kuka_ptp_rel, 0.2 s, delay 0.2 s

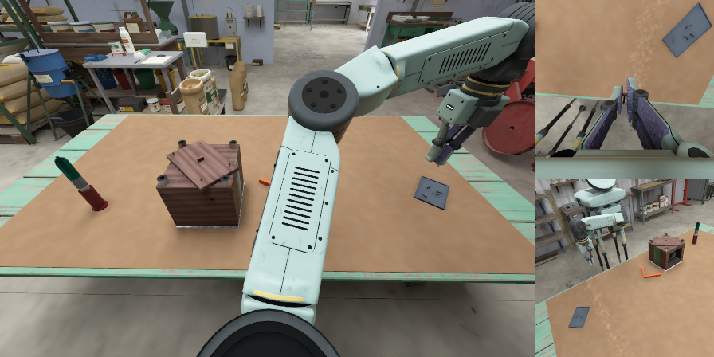R joints 8 119 89 66 63 102 -81, 641 -408 272, 1 0 -100, 7 -100 0, 6. Torso joints 590. Base. Head 0 43. Camera 238 1 565, 73 0 -68, 0 -100 0

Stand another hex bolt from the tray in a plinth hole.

PTP_REL {A1 0.12, A2 -0.07, A3 0.08, A4 -0.16, A5 0.05, A6 0.02, A7 0.07}
GRIP(3.8)
SET_base({forward -20.0, left 32.0, turn_left 0.01})
